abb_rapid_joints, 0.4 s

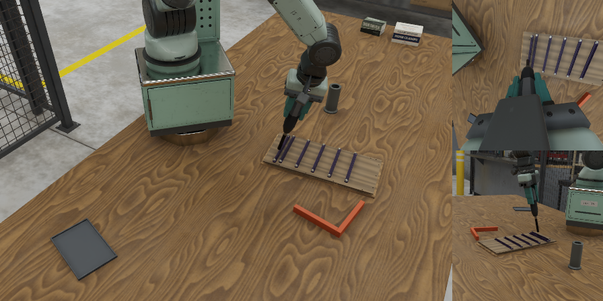R joints -10 43 46 118 -30 47 -84, 238 250 180, -25 -9 -96, 34 92 -18, 30. Camera 1068 -148 809, -74 19 -65, 24 97 1
MoveAbsJ [-10.3,43.3,45.7,118.1,-30.2,47.4,-83.9], vmax, fine, tool0;
g_MoveTo 30.0;

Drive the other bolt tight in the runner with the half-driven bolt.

MoveAbsJ [-24.8,34.5,41.4,127.9,-30.1,34.2,-59.4], vmax, fine, tool0;
g_MoveTo 0.0;
